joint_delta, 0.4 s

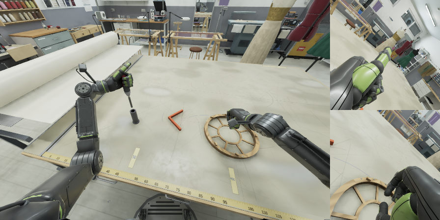R joints 10 65 -13 125 35 -65 45, 467 -338 901, 21 -1 -98, 98 -5 21, 4, tips 18 33 107, 18 61 107, 7 43 74, -10 40 66, -21 39 59. L joints 40 13 8 85 84 -74 34, 579 136 1094, -11 -99 -4, -99 11 -5, 0, tips 65 -96 79, 23 -33 63, 5 -30 62, -11 -29 62, -28 -44 75. Torso joints 393. Base. Head 0 45. Camera 104 -1 1364, 70 0 -71, 0 -100 0

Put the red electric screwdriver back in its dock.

R500500500500500500500499t500500500i500500500m500500500r500500500l500500500 L490498500494502503480500t499499500i500497498m500495495r500497495l500500498 B500500500
